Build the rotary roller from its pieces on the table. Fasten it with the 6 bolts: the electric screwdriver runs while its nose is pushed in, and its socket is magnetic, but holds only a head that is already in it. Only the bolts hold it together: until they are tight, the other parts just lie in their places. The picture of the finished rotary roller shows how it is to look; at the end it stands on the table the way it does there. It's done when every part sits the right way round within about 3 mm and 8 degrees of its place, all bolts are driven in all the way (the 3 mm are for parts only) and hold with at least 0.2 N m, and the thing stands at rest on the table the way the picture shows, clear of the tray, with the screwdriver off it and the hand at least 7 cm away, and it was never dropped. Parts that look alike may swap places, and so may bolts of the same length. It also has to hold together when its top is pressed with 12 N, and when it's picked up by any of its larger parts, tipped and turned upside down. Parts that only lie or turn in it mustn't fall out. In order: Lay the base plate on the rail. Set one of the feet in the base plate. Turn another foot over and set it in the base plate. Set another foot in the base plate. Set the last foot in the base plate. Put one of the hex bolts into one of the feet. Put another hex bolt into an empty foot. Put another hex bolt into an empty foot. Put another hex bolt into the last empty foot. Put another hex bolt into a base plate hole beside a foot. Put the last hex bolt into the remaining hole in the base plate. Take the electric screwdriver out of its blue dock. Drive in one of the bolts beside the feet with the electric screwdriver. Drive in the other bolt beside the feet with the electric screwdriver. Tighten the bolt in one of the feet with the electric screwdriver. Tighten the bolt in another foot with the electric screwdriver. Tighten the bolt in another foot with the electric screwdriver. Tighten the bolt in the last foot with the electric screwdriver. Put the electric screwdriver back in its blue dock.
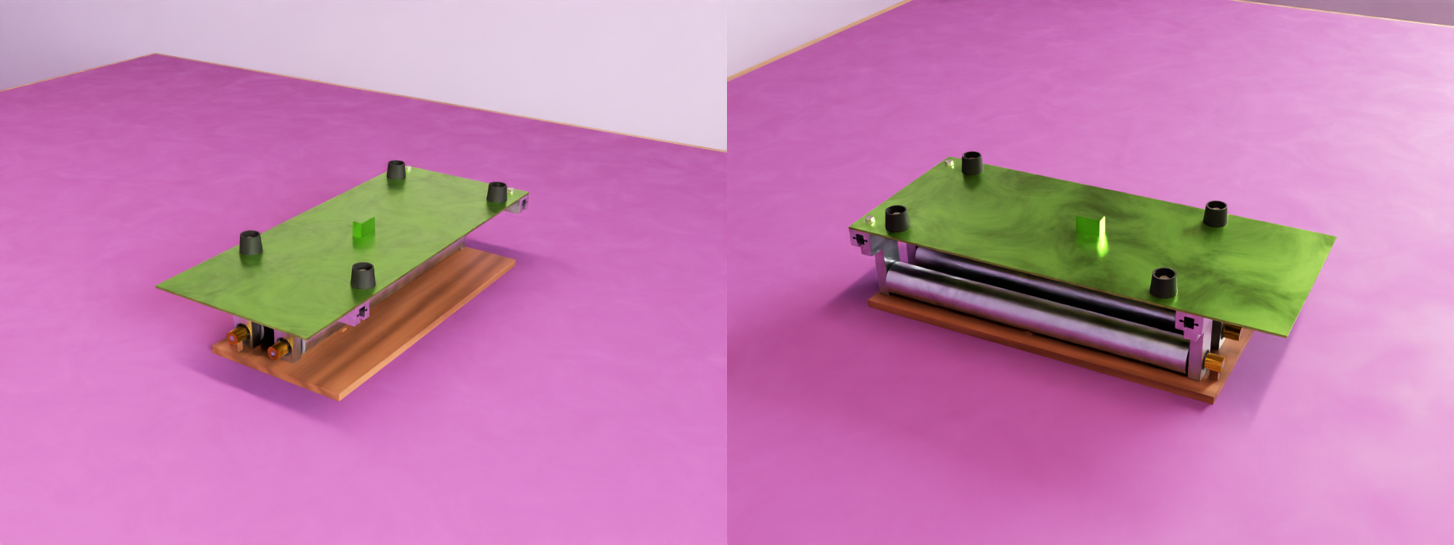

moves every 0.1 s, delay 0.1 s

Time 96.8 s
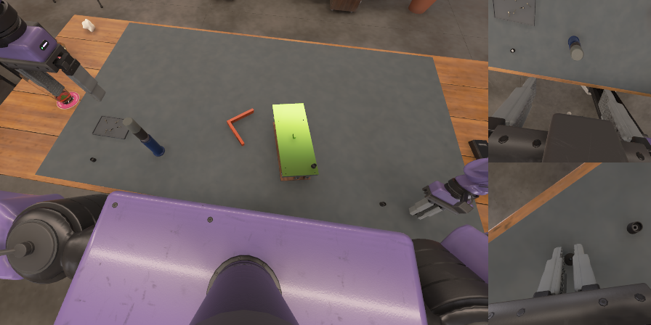C569 R649662263472588462419499558016e624546255 L406579324502600501598498483076e365566262

R466464514512500519500 L531493505506519474466
R453463518514500523500 L543501507507522469500
R443466523515500524500 L554510510508524467500
R436469526514500523500e496483483 L561518512508523467500
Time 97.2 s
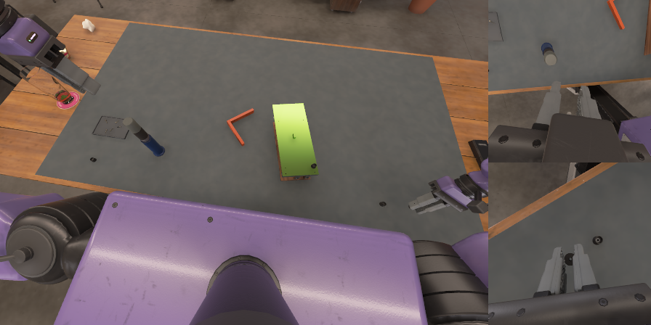C569 R639652268457586473421478557016e623539249 L415577325528596503590474464027e365567261

R432472527513500521500e492482493 L564524513507522469500
R430474527512500519500e489481502 L565528512507520471500
R429476527511500518500e487481509 L564530511506519473500
R429477526510500517500 L563532510506518474500
